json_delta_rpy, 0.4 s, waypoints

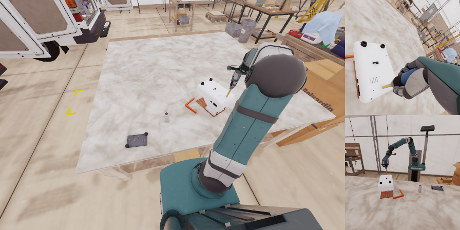R 547 -335 320, -9 -1 -100, 85 -52 -8, 28, tips 16 26 124, 24 69 125, 7 69 124. Base. Camera 12 161 802, 59 -10 -80, -17 -99 0

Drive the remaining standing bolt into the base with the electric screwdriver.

{"arm": {"position": {"x": -0.8, "y": 0.9, "z": -5.5}, "rotation": {"roll": 0.9, "pitch": 0.2, "yaw": -0.3}, "grip": 0.14, "thumb": {"thumb_x": 2.7, "thumb_y": 28.6, "thumb_z": -10.3}, "index": {"index_x": -1.9, "index_y": -12.6, "index_z": -3.4}, "middle": {"middle_x": 0.1, "middle_y": -12.1, "middle_z": -5.2}}}
